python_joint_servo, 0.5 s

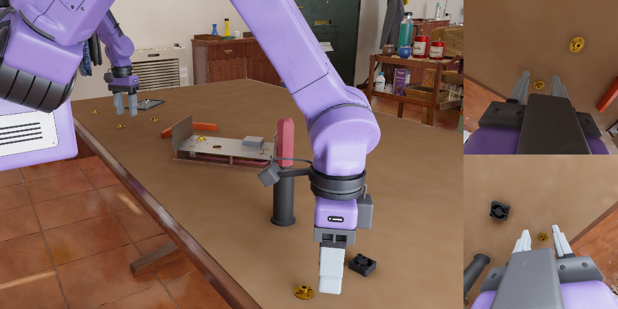R joints 153 30 -35 108 0 -38 16, 369 -532 803, 0 0 -100, -68 -73 0, 46. L joints 148 25 -27 107 1 -39 15, 412 488 804, 1 0 -100, 56 -83 0, 46. Torso joints 655. Base. Camera 10 -875 1155, 48 80 -35, 85 -52 -2
right.servo_j([2.662, 0.518, -0.617, 1.880, 0.007, -0.672, 0.286])
right.gripper.move(0.046)
left.servo_j([2.585, 0.443, -0.470, 1.865, 0.020, -0.677, 0.261])
left.gripper.move(0.046)
torso.move(0.655)
base.move(0.000, 0.000, 0.000)

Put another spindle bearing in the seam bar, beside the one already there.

left.servo_j([2.596, 0.444, -0.488, 1.882, 0.024, -0.664, 0.267])
